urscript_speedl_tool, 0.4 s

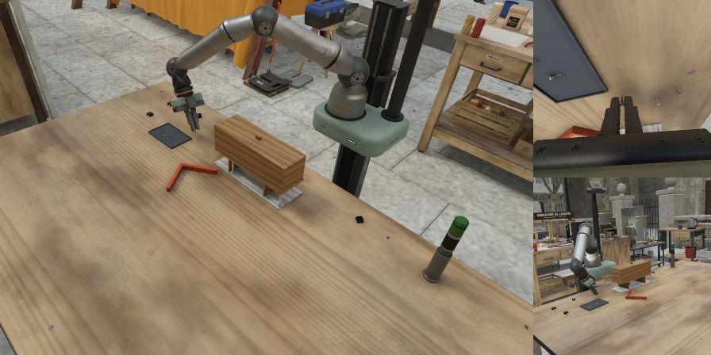R -224 819 1244, 29 87 -40, 81 -1 58, 6. Base. Camera 1620, 4 65 76, 100 -6 0

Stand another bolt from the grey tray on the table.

speedl(in_tool([-0.026, 0.047, 0.038, 0.02, -0.99, 0.00]), a=5)
rq_move(244)
set_base([0.000, 0.000, 0.000])
